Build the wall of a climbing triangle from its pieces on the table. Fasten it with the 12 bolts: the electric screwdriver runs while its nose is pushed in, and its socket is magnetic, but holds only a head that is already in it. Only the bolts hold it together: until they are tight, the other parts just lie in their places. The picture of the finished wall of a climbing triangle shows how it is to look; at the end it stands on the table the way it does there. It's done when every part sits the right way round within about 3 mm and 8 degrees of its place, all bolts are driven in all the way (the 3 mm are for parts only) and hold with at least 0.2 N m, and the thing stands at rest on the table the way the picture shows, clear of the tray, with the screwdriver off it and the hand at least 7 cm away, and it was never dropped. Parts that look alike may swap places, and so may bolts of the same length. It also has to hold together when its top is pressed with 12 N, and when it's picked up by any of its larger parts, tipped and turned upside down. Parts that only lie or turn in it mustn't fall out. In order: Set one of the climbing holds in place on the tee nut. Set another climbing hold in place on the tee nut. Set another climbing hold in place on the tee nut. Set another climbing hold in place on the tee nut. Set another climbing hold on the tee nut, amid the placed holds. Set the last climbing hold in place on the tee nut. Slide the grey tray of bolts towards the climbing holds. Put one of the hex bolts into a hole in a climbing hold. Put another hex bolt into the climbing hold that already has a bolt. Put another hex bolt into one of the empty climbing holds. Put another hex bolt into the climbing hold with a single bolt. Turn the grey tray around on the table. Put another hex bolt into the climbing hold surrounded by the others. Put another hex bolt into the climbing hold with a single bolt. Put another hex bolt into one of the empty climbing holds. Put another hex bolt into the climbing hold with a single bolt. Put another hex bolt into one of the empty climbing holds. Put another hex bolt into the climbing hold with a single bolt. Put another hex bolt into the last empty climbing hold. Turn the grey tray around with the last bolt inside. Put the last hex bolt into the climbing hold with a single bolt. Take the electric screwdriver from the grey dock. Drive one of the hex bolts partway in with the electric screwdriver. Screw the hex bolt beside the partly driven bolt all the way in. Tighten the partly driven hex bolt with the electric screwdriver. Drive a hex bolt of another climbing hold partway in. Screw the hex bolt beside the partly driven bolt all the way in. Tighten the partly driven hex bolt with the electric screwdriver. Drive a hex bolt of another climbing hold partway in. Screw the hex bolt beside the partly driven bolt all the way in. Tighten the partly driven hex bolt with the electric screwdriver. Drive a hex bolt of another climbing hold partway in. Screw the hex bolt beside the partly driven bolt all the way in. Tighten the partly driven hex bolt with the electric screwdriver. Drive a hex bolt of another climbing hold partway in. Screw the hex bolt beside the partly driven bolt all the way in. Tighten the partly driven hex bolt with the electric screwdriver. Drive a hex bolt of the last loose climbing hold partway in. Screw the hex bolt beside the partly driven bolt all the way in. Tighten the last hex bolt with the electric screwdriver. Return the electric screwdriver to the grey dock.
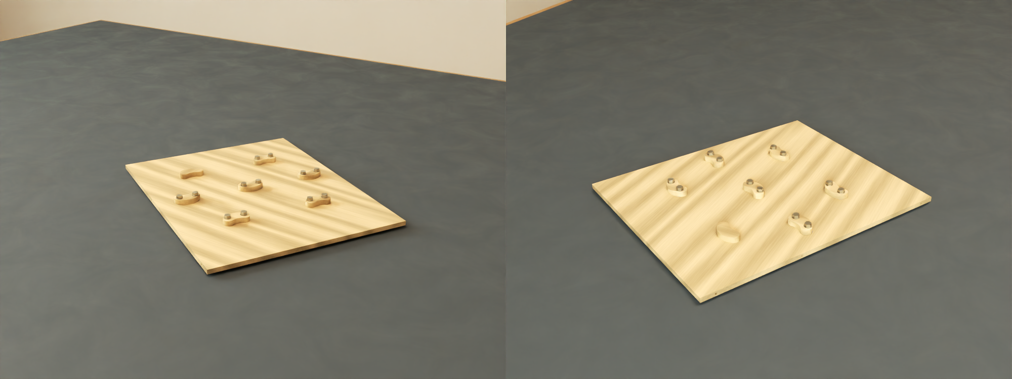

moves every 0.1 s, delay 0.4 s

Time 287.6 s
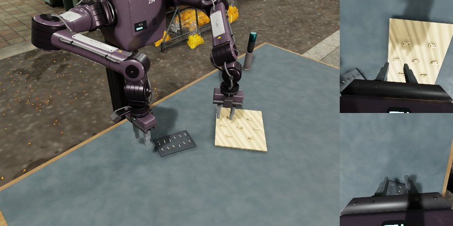C540 R473673420500600500433500574044e407582445 L554681460500600500598500483040e544588532

R500490502e504491498 L500490502
R500496502
hold
hold
hold
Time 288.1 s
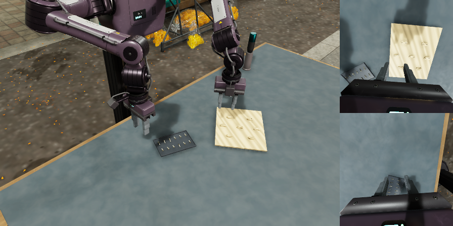C540 R473661420500600500433500574044e407569445 L554669460500600500598500482040e544576532

hold
hold
hold
hold
hold
hold
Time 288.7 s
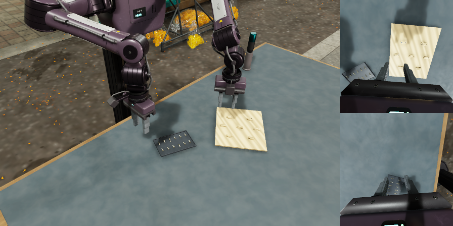C540 R473660420500600500433500574044e407568445 L554668460500600500598500482040e544575532

B500499494
B500498482
B501497468
B501495454
L498499502 B501494443
B501493436
B502493431
B502493429
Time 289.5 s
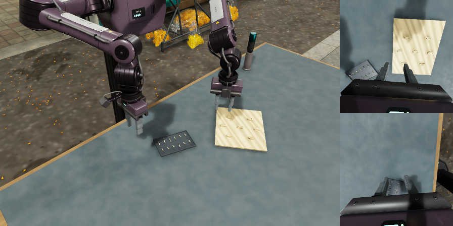C540 R465660419500600500436500577044e400568447 L548668454500600500597500477040e541575526

B501493431
B501493436
B501494444
B501495454
B501496467
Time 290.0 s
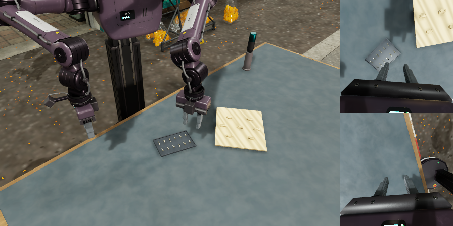C540 R425660416500600500457500590044e369568460 L514668430500600500589500454040e526574502

B501498482
hold
hold
hold
hold
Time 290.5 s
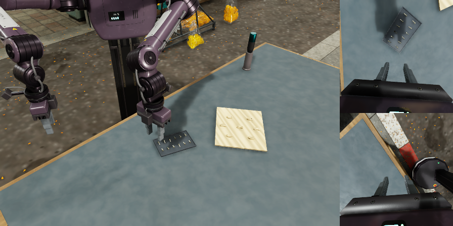C540 R393660421501600500476500597044e348568475 L484668418500600500578500438040e509574486

hold
hold
hold
hold
hold
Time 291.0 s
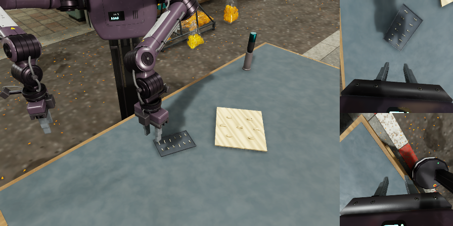C540 R393660422500600500477500597044e347568476 L483668418500600500578500437040e508574485

hold
hold
hold
hold
hold
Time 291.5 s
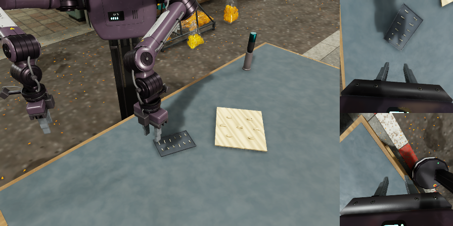C540 R392660422500600500477500597044e347568476 L482668418500600500578500437040e508574485

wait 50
L501499502499501500473
L502500503498504499500
L504501504496508498500
L507502505494514497500
L510503506492518495500
L510504507491521494500
L510505507490523493500
L510505507490524491500
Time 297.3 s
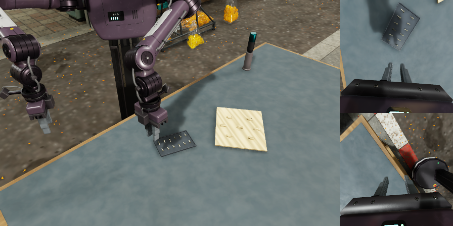C540 R392660422500600500477500597044e347568476 L483668418502600496571496430015e511573486

L511504507491523490500
L511504507492522489500e510498503
L512504507492522488500e514505503
L511504507492522488500e515508503
L512504507493521487500e515510503
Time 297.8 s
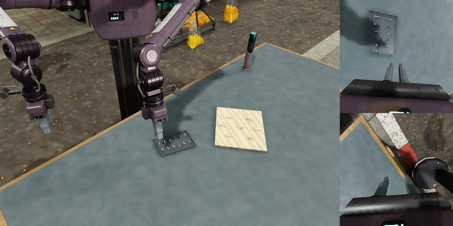C540 R392660422500600500477500597044e347568476 L489671421510597476534474410013e522567489

L512503507493521485500e513512503
L511503507493521484500e512513503
L511503507494520483500e508509502
L511502507494519483500e506508501
L510503508494518482500e508512502
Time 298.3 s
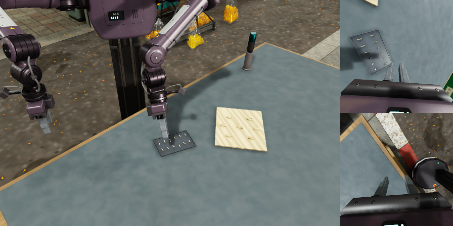C540 R392660422500600500477500597044e347567476 L495674424518588457487458410013e530568491

Re503501498 L510503507495518481500e508515502
L511504507495517481500e507515502
L511505508495516480500e506516502
L511502507496515479500e505514502
L510502507496514479500e504513502
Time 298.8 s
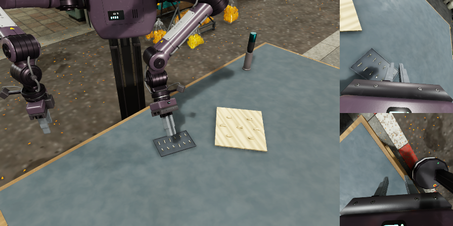C540 R392660422500600500477500597044e347567476 L501675428527573437438463431013e536574493

L508503507496513481500e501511500
L507508507497510484500
L505512505498507487500
L502516503498505491500
L501520503499502496500
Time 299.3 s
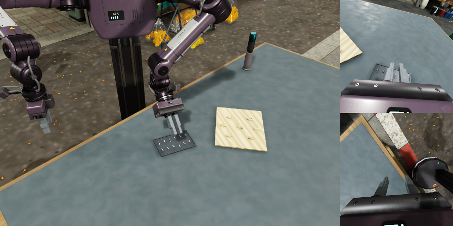C540 R392660422500600500477500597044e347567476 L506677431532558425414486452013e539581494

L501519502
L502516502500500500500
L501511502
L500504501
hold
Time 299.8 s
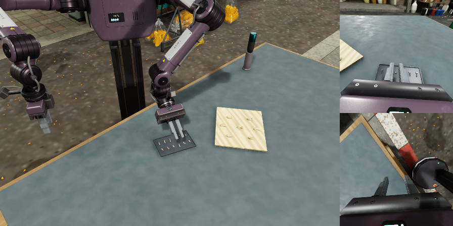C540 R392660422500600500477500597044e347569476 L507686432534550420408500461013e534586491

hold
hold
hold
hold
hold
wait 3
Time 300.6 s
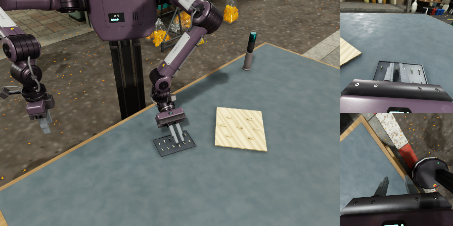C540 R392660422500600500477500597044e347569476 L508690432534550420408500461013e531589491

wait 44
L500500501
L500503501
L499505502
L499506502
L500504501e500506500
Re503500498
L501500501
hold
hold
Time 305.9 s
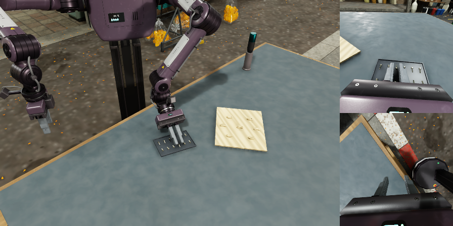C540 R392660422500600500477500597044e347569476 L507693433534550420408500461013e531590490

L500500501
hold
hold
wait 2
L501500501
L501500500
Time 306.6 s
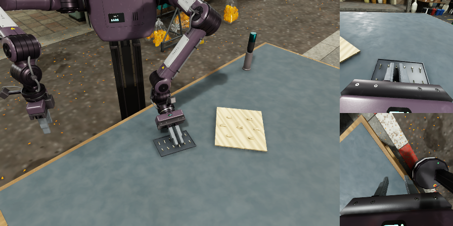C540 R392660422500600500477500597044e347569476 L507693432534550420408500461013e530591490

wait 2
L501500501500500500497
hold
L501500501500500500497
L501500501500500500497
L500500501500500500506
L500500501501500500506
hold
L501500501500500500506
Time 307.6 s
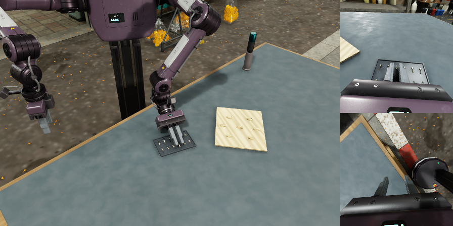C540 R392660422500600500477500597044e347569476 L507693432534550420408500461010e530590490

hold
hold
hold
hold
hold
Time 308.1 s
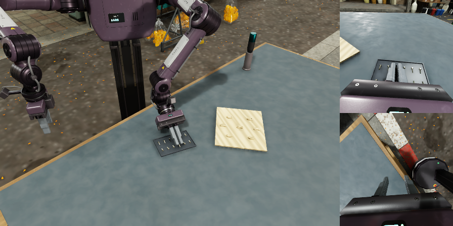C540 R392660422500600500477500597044e347569476 L507693432534550420408500461006e530591490

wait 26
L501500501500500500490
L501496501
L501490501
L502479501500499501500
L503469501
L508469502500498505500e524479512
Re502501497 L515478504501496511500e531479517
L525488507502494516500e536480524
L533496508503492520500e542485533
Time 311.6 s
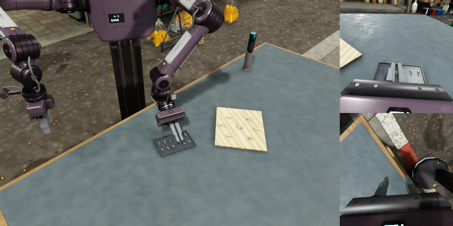C540 R392660422500600500477500597044e347569476 L508686432534550420408500461006e533588491

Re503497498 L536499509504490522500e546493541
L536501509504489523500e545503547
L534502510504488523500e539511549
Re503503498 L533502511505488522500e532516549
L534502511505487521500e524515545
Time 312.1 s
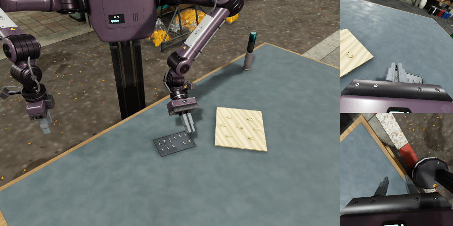C540 R392660422500600500477500597044e347570476 L520679435528561426416478450006e552578503

Re502503499 L535501511506486521500
L536500510507486520500e510501527
Re502504498 L534501511508486520500
L533499509508485519500e504496513
Re502504499 L533502511509484518500
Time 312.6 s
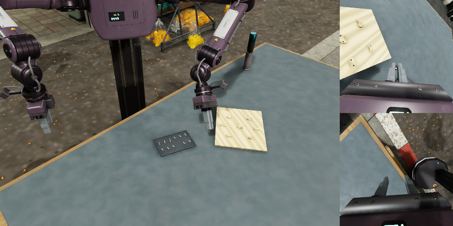C540 R393659422500600500477500597044e347568476 L539679440515577437446453430006e572583530

L533499509509483518500e501497503
L533501510510484517500
L534498508510484516500
L534502512511483516500
L534500511511483515500
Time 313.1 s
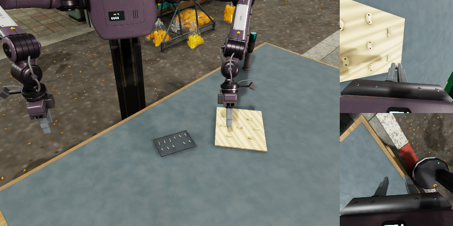C540 R393660422500600500477500597044e347568476 L558681445500588452487453413006e576584543

L533500511512483514500
L531499510513484513500
L529498509512485512500
L524501508510487510500
L520507508509490507500e487507470
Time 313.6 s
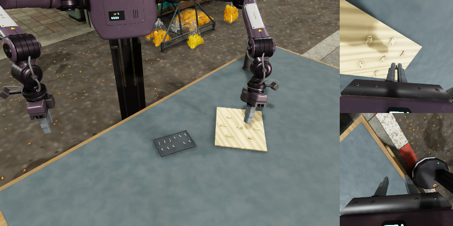C540 R393660422500600500477500597044e347568476 L579681451483594470533477409006e575584540

L513511505506493504500
L506510501
L500508502
L499504502
hold
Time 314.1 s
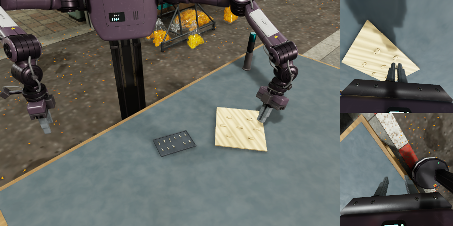C540 R393660422500600500477500597044e347569476 L591683455472594481554499416006e571586528

hold
hold
hold
hold
hold
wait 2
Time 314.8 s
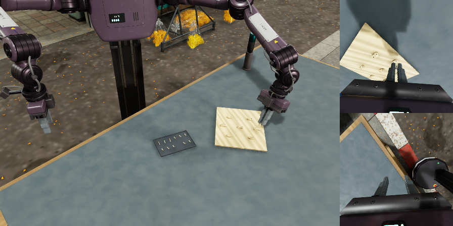C540 R393660422500600500477500597044e347569476 L592686455472594482555500416006e569589525

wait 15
L499501501
L499505502
L499507502
L499507502
L499505503
L499503503
L499502502
L499502502
hold
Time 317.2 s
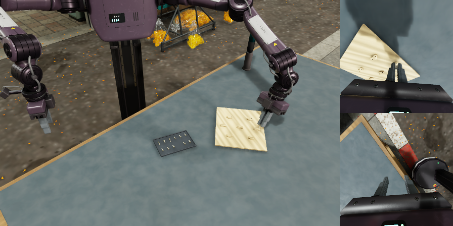C540 R393660422500600500477500597044e347569476 L592689455472594482555500416006e569590524

hold
hold
hold
hold
hold
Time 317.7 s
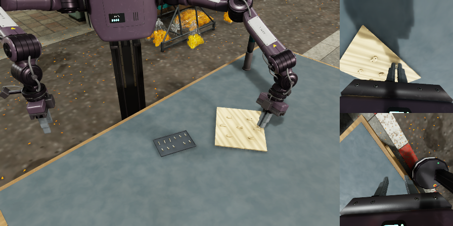C540 R393660422500600500477500597044e347569476 L592690455472594481555500416006e569591525

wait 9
L499500502
L499498501
hold
L498498500
L499499501
L499500501
L499501502
L498501502
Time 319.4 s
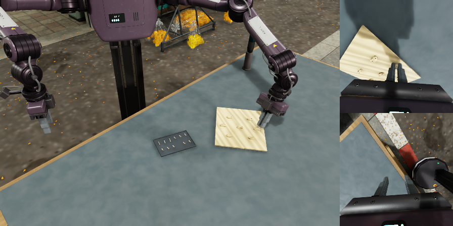C540 R393660422500600500477500597044e347569476 L592690455472594482555500416006e569591524

hold
hold
hold
L499499501
hold
